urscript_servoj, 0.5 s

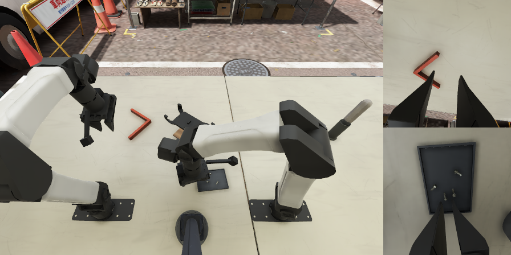R joints 72 14 111 58 91 -32, 166 -47 30, 0 -4 -100, -97 -25 1, 15. L joints -1 -13 107 72 89 -1, 288 304 159, 25 -1 -97, 0 100 -1, 40. Camera -85 0 639, 62 0 -78, 0 -100 0
servoj([1.2647, 0.2415, 1.9295, 1.0059, 1.5809, -0.5566]) # right
rq_move(203) # right
servoj([-0.0217, -0.2269, 1.8619, 1.2531, 1.5585, -0.0201]) # left
rq_move(118) # left

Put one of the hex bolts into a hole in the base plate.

servoj([1.2567, 0.2540, 1.9506, 0.9686, 1.5809, -0.5679]) # right
rq_move(202) # right
